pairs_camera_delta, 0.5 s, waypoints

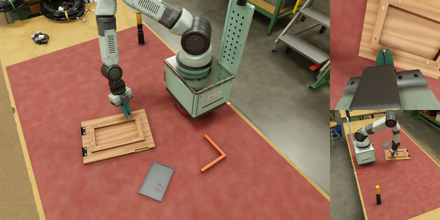R -177 16 1146, 21 79 57, -74 51 -44, 6. Camera 1690, -1 -65 -76

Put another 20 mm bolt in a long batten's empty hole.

position x=+0 y=+2 z=+2 rotation rx=+0.0 ry=+0.0 rz=+0.0 grip=-6
